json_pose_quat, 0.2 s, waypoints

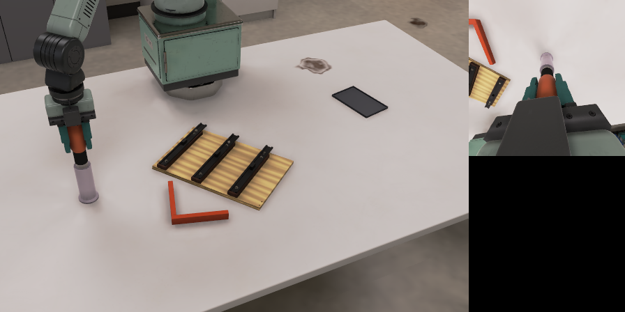R 400 -421 166, 0 0 -100, -10 -99 0, 35. Camera 1382 -508 884, -70 34 -63, 42 91 2
{"arm": {"position": [0.400, -0.421, 0.166], "rotation": [0.001, 0.999, -0.051, 0.000], "gripper": 0.035}}

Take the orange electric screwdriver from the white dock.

{"arm": {"position": [0.400, -0.421, 0.168], "rotation": [0.000, 0.999, -0.051, 0.000], "gripper": 0.000}}
